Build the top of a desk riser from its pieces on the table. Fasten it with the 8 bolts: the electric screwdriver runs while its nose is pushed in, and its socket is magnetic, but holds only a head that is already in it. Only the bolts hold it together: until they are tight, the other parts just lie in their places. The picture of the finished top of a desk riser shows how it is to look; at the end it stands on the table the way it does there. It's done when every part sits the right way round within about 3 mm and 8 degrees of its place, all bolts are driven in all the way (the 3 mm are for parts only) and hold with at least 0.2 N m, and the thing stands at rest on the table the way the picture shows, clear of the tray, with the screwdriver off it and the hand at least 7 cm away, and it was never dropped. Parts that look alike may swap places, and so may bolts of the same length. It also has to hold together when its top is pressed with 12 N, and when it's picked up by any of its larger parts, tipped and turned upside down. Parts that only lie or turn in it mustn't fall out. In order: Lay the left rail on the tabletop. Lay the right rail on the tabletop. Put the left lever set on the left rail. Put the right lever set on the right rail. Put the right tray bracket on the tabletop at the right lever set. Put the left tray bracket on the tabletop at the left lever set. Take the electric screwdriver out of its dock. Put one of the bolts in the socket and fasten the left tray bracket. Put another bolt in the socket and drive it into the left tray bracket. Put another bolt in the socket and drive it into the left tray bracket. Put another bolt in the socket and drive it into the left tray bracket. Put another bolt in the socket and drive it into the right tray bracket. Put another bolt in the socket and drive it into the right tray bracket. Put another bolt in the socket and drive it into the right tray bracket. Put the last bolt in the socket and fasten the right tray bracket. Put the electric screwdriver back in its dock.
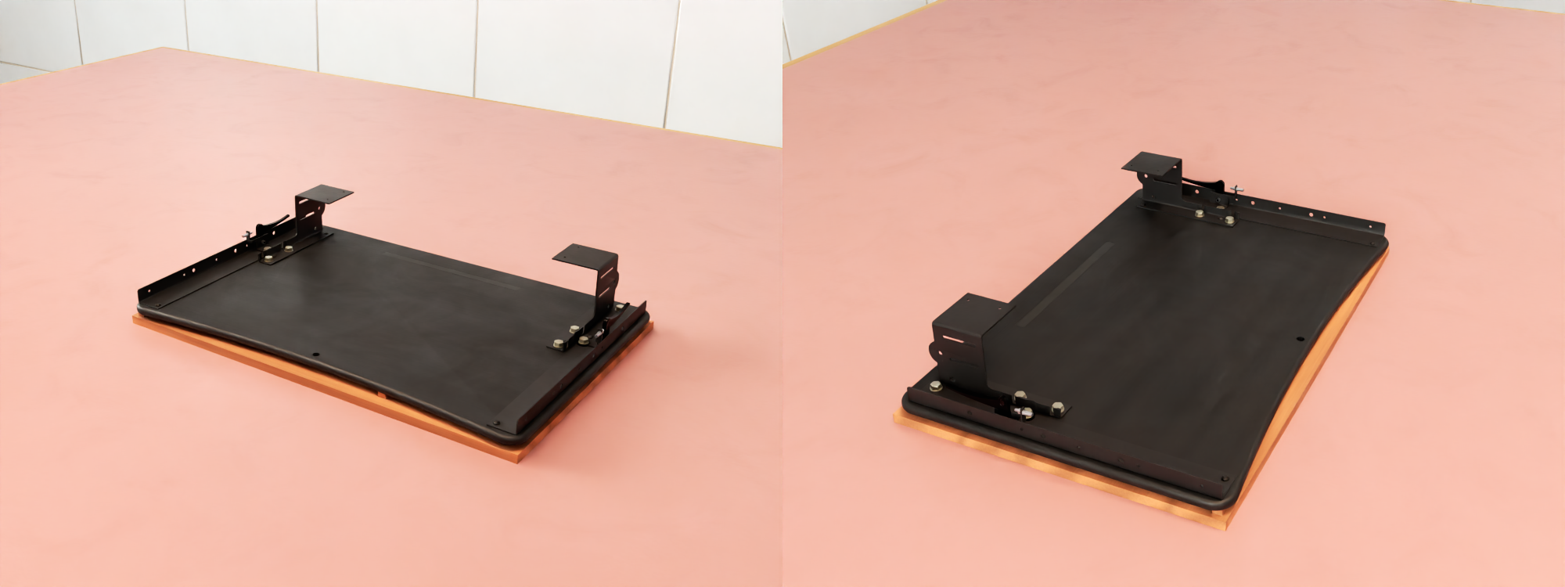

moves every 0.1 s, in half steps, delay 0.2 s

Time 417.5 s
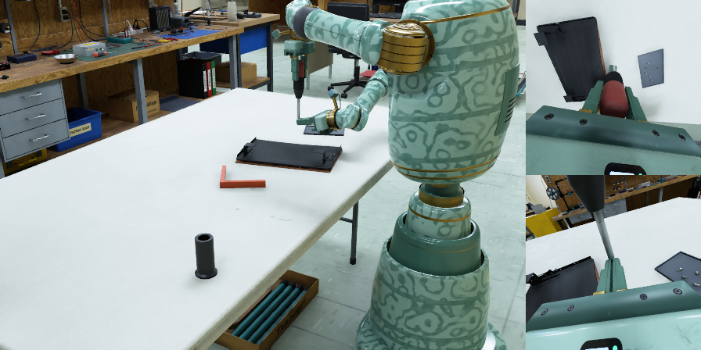C522 R533638714421522557559501581002e617601738 L534600714500600500562500579037e537545641

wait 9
R502502499498500499515
hold
R502500499500500500500
hold
hold
R505498495
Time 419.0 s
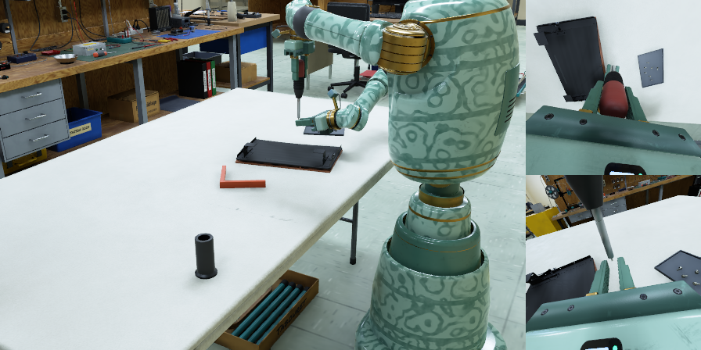C522 R533639714421523557559501581017e617601738 L534600714500600500562499579037e537545641

R511496489 L499494498
R522494482499498498500
R528492480500494494500 L502492499
R527496476498488486500 L505484495500504500500
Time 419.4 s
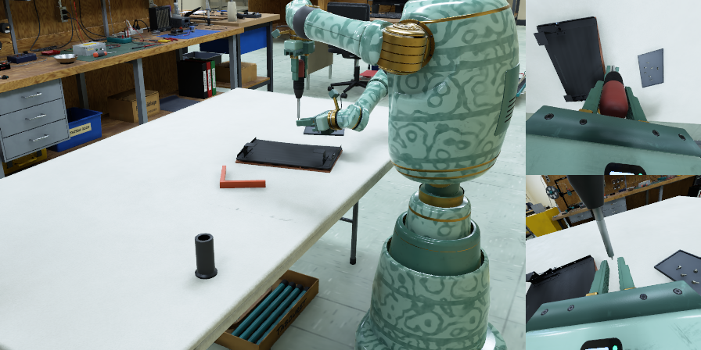C522 R534639713421523557559501581017e617601738 L534600714500600500562499579037e537545641

R521500471497484480500 L508472490500510500500e493476489
R517504470497478474500e496466524 L510454476500522500500
R515506471498472471500 L513440465500532500500
R513508473496468472500 L518432453500544500500
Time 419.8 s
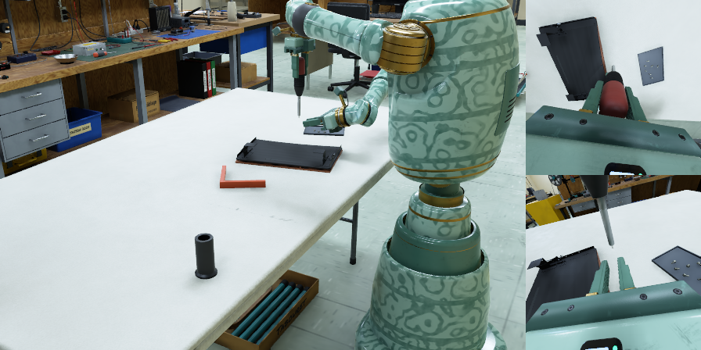C522 R539638708419531550552497585017e620600741 L535597713501600500565499576037e536542640

R513508472494466472500 L523434442498554501500
R513506472495464474500 L528448434498562501500
R512504470496462478500 L532464427500568500500
R515504471497462480500 L531482425499568498500
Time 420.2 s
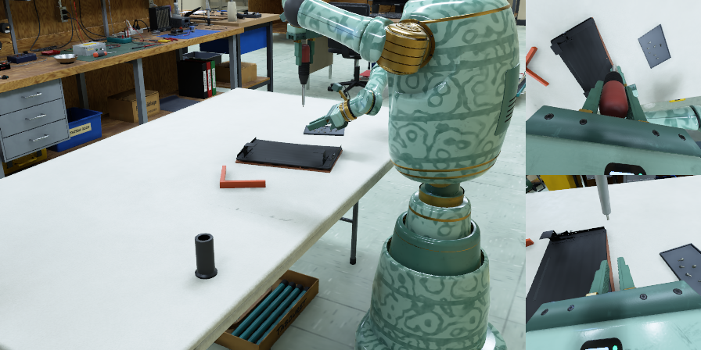C522 R543640702418548531530491595017e619590747 L539585704500600500585500553037e530534631

R515504471495462483500 L531494425498570499500
R515504471494460485500e502442522 L531512425498572499500
R515502471493458489500 L532526427500570500500
R515502471492458492500 L531544431500564500500e470558465
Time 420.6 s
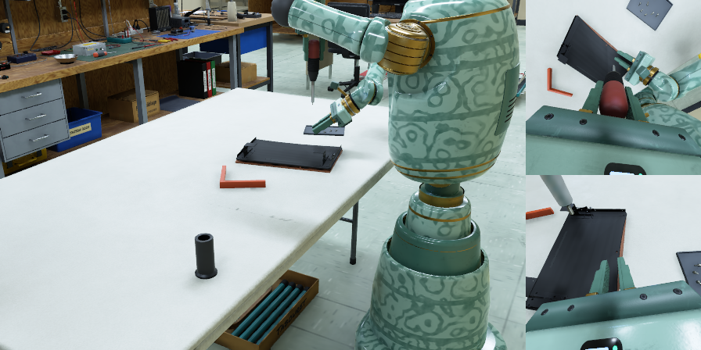C522 R546641696421561507502491600017e619579752 L545580689500600500600500506037e522534620

R517502470492458494500 L531558438498558499500
R514504475493460498500 L522566452498546499500
R513510478492464500500 L517566464498536501500
R510522485494474500500 L512560476500524500500
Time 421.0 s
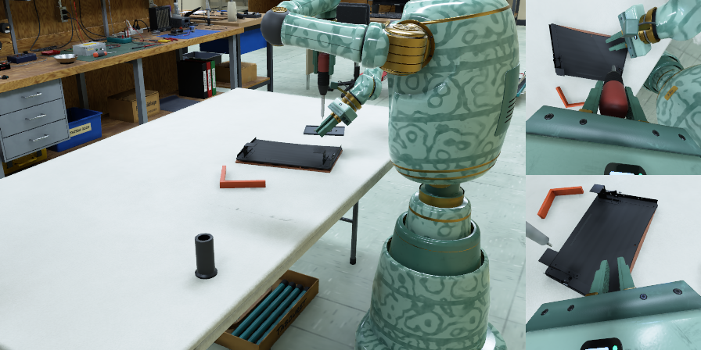C522 R549642690426565483475496597017e620569756 L551588676500600500593500464037e515545612

R508532492496484501500 L508552485500514500500
R503536495498492501500 L504544493e503548495
R502532499 L501538498
R500524500 L502534499
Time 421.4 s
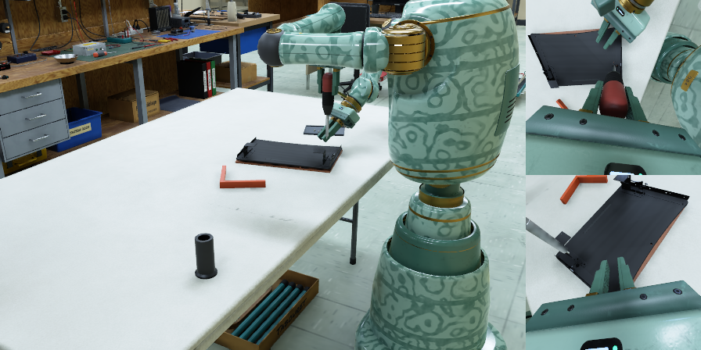C522 R551647685433564463453501588017e621569756 L555603668500600500582500442037e514557609

R499516498 L502532499
R499510498 L502524499
L501514498
R502504499 L501504498
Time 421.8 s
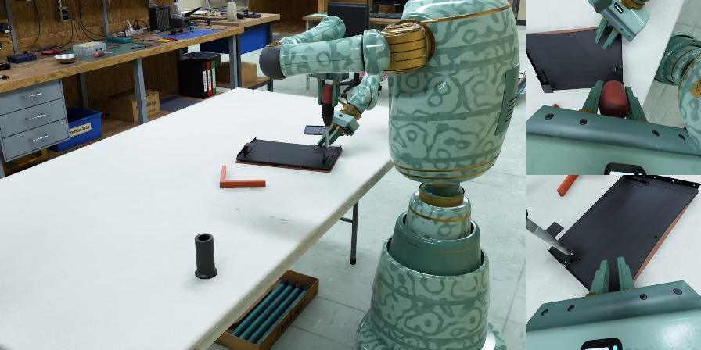C522 R551652685433564462452501588017e622573755 L555611668500600499582500442037e514565608

L500500500
hold
hold
hold
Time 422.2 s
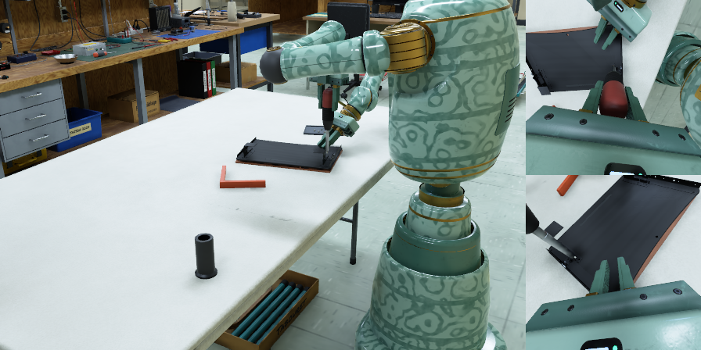C522 R551653685433564462452501588017e622574755 L555614668500600499582500442037e515567608

hold
hold
hold
hold
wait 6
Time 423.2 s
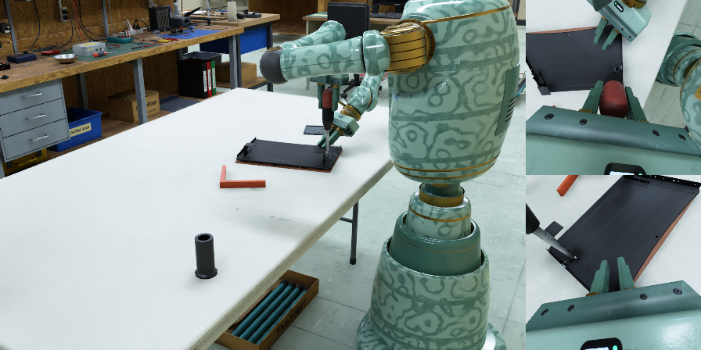C522 R551653685433564462452501588017e622574755 L555614668500600499582500442037e515567608

L499498498
L497502497
L497506497499502498500
L498508499
L500506500500500500500
L500506500
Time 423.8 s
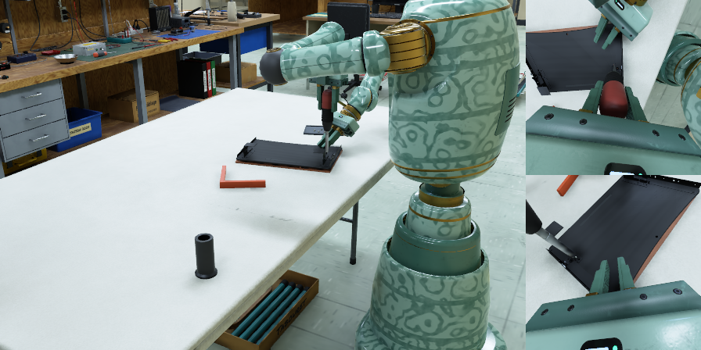C522 R551653685433564462452501588017e622574755 L554614668500600499581500442037e515568607

L500504500
L500502500
L500502500
L502502499
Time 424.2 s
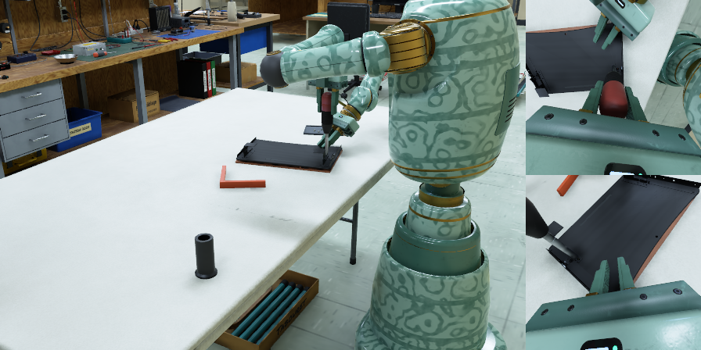C522 R551653685433564462452501588017e622574755 L554617668500600499581499442037e515569607

L501502498
hold
hold
hold
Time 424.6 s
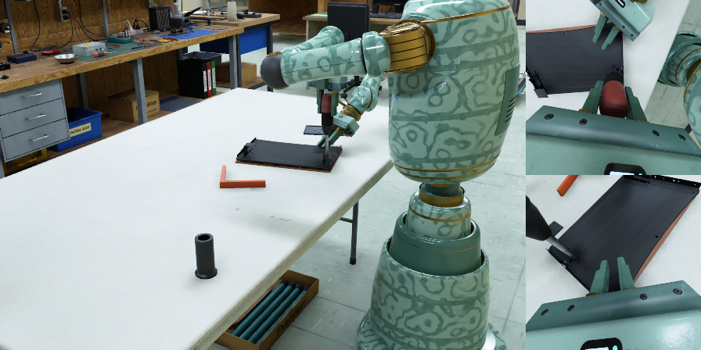C522 R551653685433564462452501588017e622574755 L554618668500600499581499442037e515570607

hold
hold
hold
L500496500
hold
L501496502
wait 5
L500498500
L500504500
L500508500
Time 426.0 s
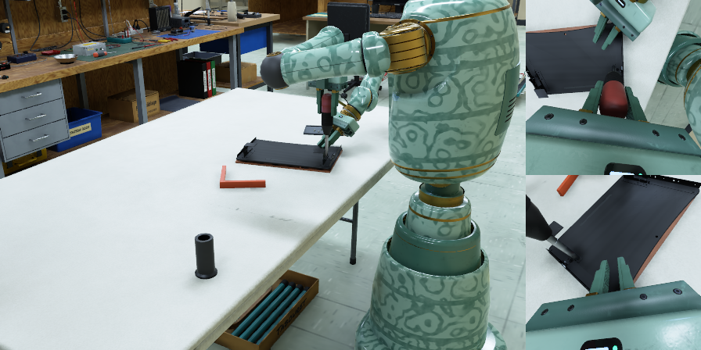C522 R551653685433564462452501588017e622574755 L554618668500600499581499442037e515570607

L499508498
L499512498
L500512500
L500510500
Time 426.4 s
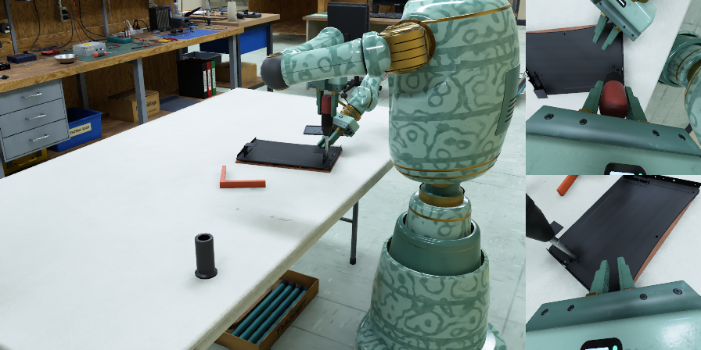C522 R551653685433564462452501588017e622574755 L554618668500600499581500442037e515571607

L500510500
hold
L499512498
hold
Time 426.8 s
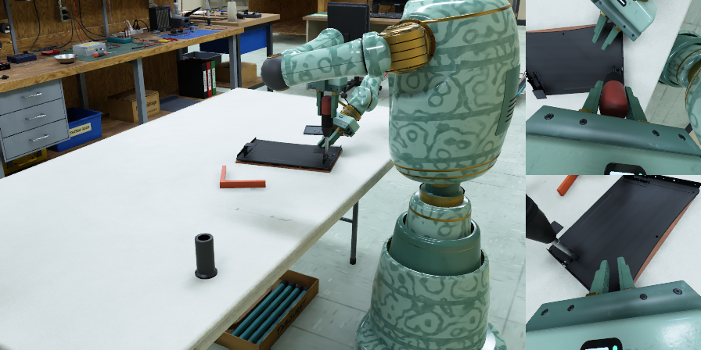C522 R551653685433564462452501588017e622574755 L554619668500600499581499442037e515571607

hold
L500512500
hold
hold
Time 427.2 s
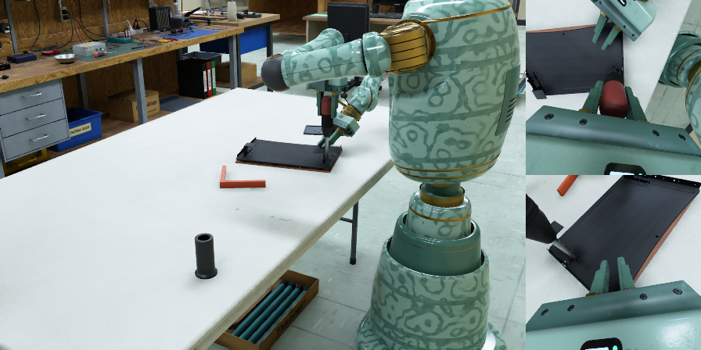C522 R551653685433564462452501588017e622574755 L554619668500600499581499442037e515571607

hold
hold
hold
hold
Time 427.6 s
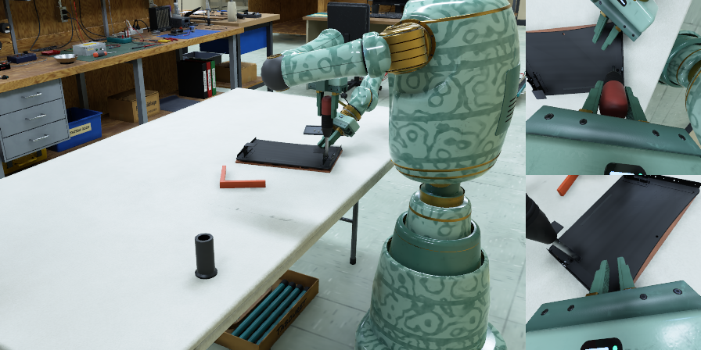C522 R551653685433564462452501588017e622574755 L554619668500600499581499442037e515571607

hold
hold
hold
hold
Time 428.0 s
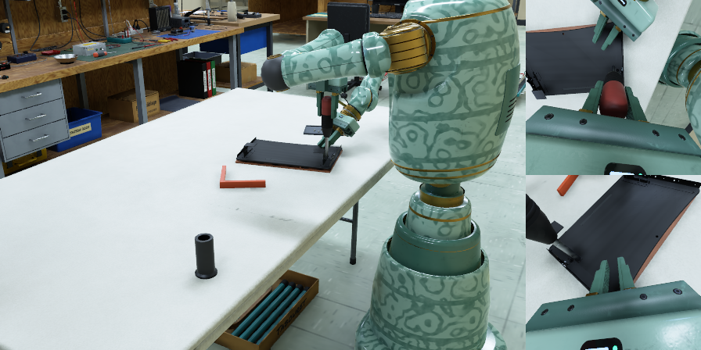C522 R551653685433564462452501588017e622574755 L554620668500600499581499442037e515572607

hold
hold
hold
hold
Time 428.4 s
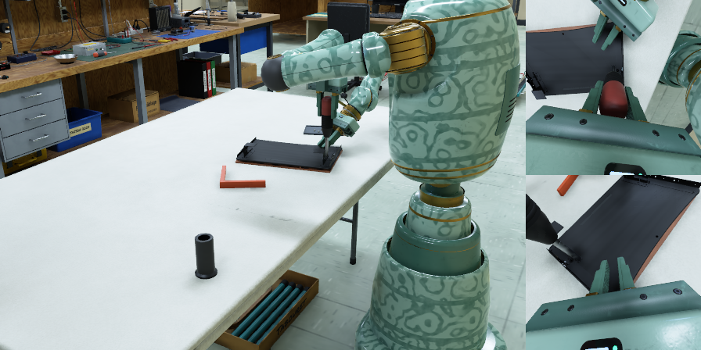C522 R551653685433564462452501588017e622574755 L554620668500600499581499442037e515572607

hold
hold
hold
hold
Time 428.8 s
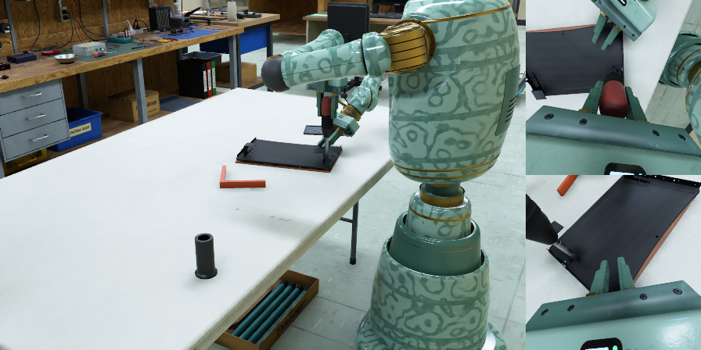C522 R551653685433564462452501588017e622574755 L554620668500600499581499442037e515572607

hold
hold
hold
hold
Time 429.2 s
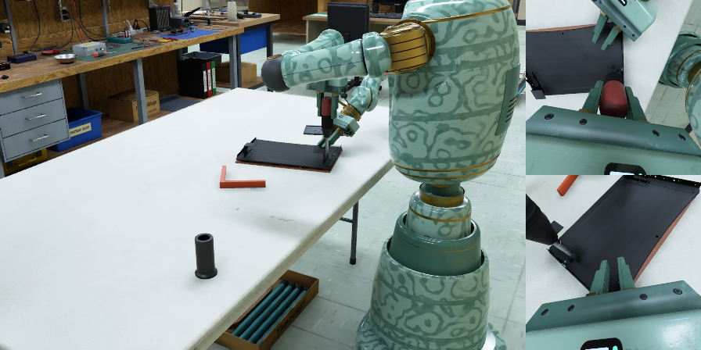C522 R551653685433564462452501588017e622574755 L554620668500600499581499442037e515572607

hold
hold
hold
hold
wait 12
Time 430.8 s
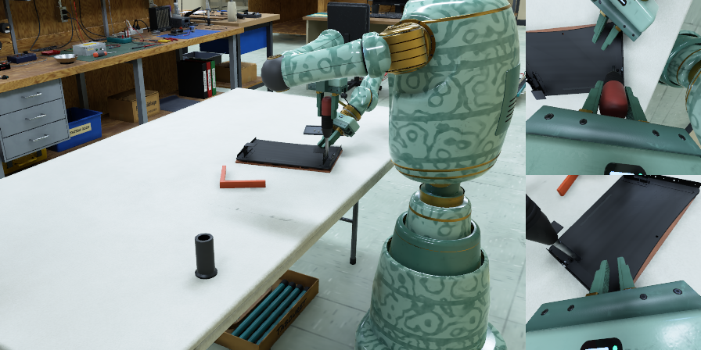C522 R551653685433564462452501588017e622574755 L554620668500600499581499442037e515572607

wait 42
L499504498
L499500498
L499494498
L500486500
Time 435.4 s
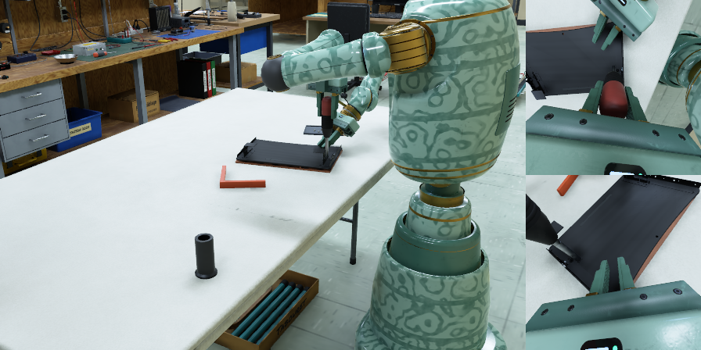C522 R551653685433564462452501588017e622574755 L554620668500600499581499442037e515572607

R500502500 L499476498
R502498499 L499460498e495474505
R502488499 L498452501
R502472499 L497450503
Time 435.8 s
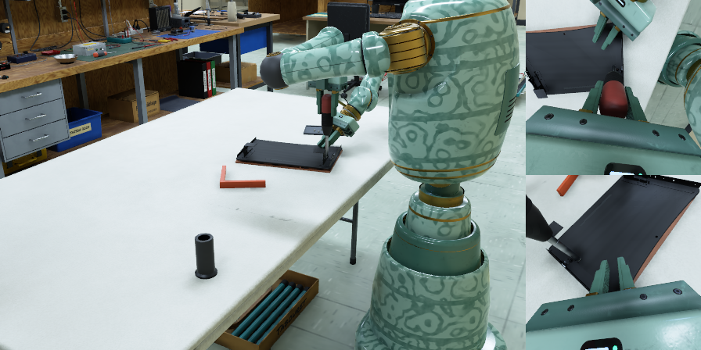C522 R551653685433564462452501588017e622574755 L554617668500600499581499442037e515569607

R509458504499500498500 L487452506
R521452509501502496500 L476456511
R539456520501506489500 L463460516
R557468532500508484504 L454466521
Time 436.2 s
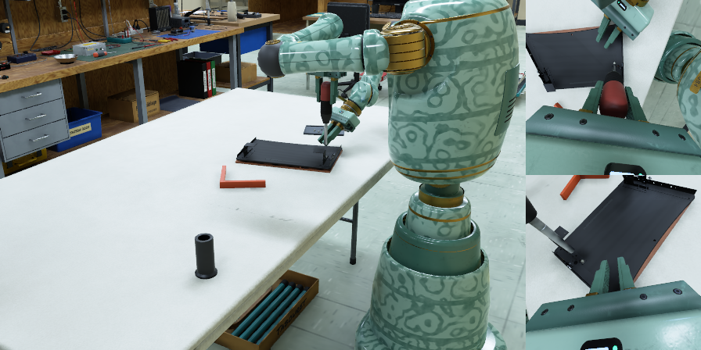C522 R552647685433564462452502588017e622569757 L553607668500600499581499442037e514562608

R572482544500510477500e564456522 L446474523
R585494553501514473500e584468520 L439476527
R589502560502516468500e591470514 L438478530
R583506568501518466500e587468507 L438478530
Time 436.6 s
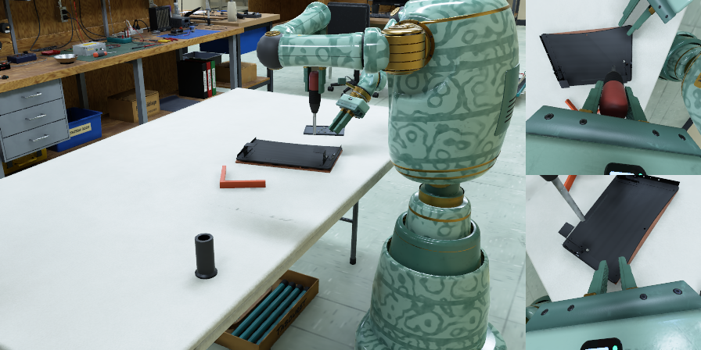C522 R563640692439571466457506590021e631558761 L543600673501600499581499442037e513557607

R570508574503520466500e573470503 L437478528
R556508582504522464503e558474499 L435480528
R533510589506524461500e532482497 L441482527
R509514593508526461500e500492500 L450482522e507500519
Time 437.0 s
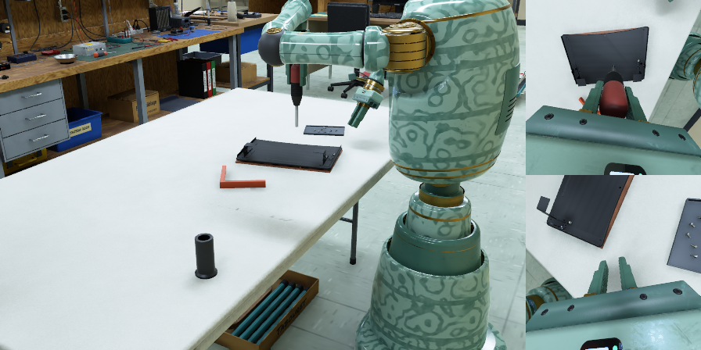C522 R581641707453584474472513595021e650552763 L529596679501600499581499442037e514555609

R486518591509526464500e468502503 L463486516
R464520587509524466503e447512502 L472492512
R449518585510522470496e432516500 L484490509
R443520578512520474500e426526495
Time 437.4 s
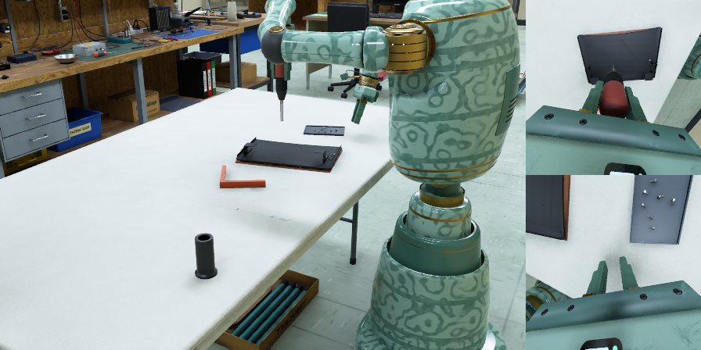C522 R585644723471594484491514599023e652551763 L519593683500600499581499442037e515555613

R439522573513520478500
R440522562509518481500
R453520548508512485500
R466512534508508490500
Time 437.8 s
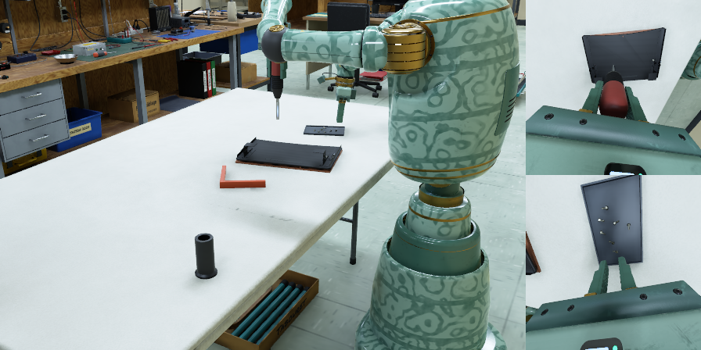C522 R572648743491599495511506599020e636555762 L516592685500600499581499442037e516554614

R481506522505506495500
R492502508
hold
hold
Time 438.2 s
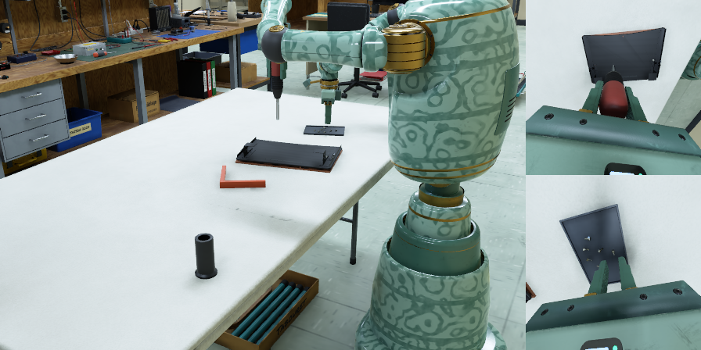C522 R564652751500600499519501598020e625557759 L516592685500600499581499442037e516555614

hold
hold
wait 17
R502500499500500500496
R502506499500498500500
